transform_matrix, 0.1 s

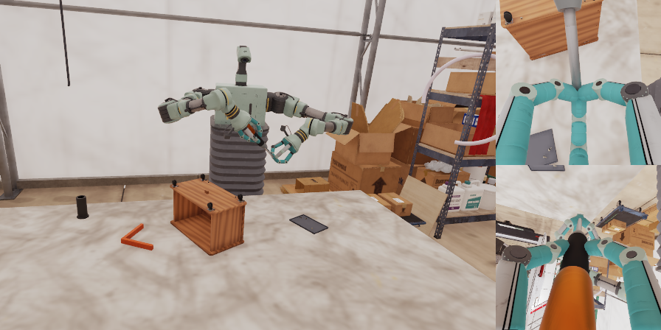R 503 38 364, -20 68 -70, -97 -6 22, 21, tips 0 -21 145, 15 8 145, -15 10 145. L 473 126 264, 27 -75 -60, -76 -55 34, 0, tips 0 6 132, 5 -4 133, -7 -3 132. Base. Camera 1897 -170 705, -94 12 -31, 11 99 6
right matrix: -0.102 -0.974 -0.200 0.503 -0.727 -0.065 0.684 0.038 -0.680 0.215 -0.701 0.364; gripper: 0.021; thumb: 0.000 -0.021 0.145; index: 0.015 0.008 0.145; middle: -0.015 0.010 0.145
left matrix: 0.586 -0.763 0.273 0.473 -0.363 -0.549 -0.753 0.126 0.724 0.342 -0.599 0.264; gripper: 0.000; thumb: 0.000 0.006 0.132; index: 0.005 -0.004 0.133; middle: -0.007 -0.003 0.132
base: 0.000 0.000 0.000

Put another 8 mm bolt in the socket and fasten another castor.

right matrix: -0.102 -0.973 -0.205 0.501 -0.728 -0.067 0.682 0.040 -0.678 0.219 -0.702 0.362; thumb: 0.000 0.010 0.127; index: -0.020 -0.011 0.115; middle: 0.019 -0.011 0.114
left matrix: 0.582 -0.765 0.275 0.474 -0.363 -0.547 -0.754 0.125 0.728 0.339 -0.596 0.267; thumb: 0.000 0.003 0.130; index: 0.002 0.000 0.129; middle: -0.002 -0.002 0.129
